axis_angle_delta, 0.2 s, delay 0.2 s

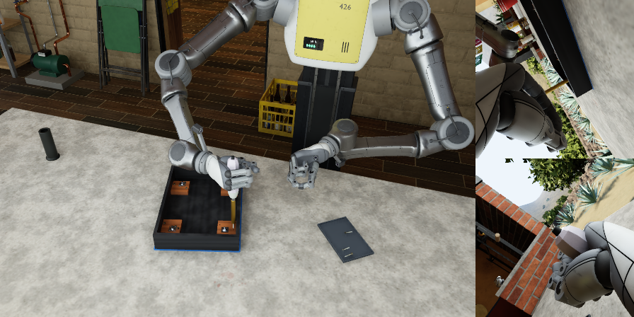R 665 -72 236, -34 94 5, 94 34 4, 0, tips 23 66 114, 22 45 69, 5 44 69, -11 40 64. L 575 24 126, 97 10 -23, -8 99 9, 0, tips 19 -47 121, 20 -54 122, 7 -49 67, -11 -46 60. Base. Camera 1455 127 863, -77 -25 -59, -32 95 0

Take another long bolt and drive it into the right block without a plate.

right position: 0.2 0.3 -0.2; rotation: -0.88 -0.48 -0.02 0.3; thumb: 0.1 0.3 -0.2; index: 0.1 0.6 -0.6; middle: 0.1 0.3 -0.4; ring: 0.0 0.7 -0.6
left position: 0.0 0.0 0.0; thumb: 0.3 -2.6 -1.5; index: 0.5 2.3 -1.7; middle: 0.0 0.0 0.0; ring: 0.0 0.0 0.1
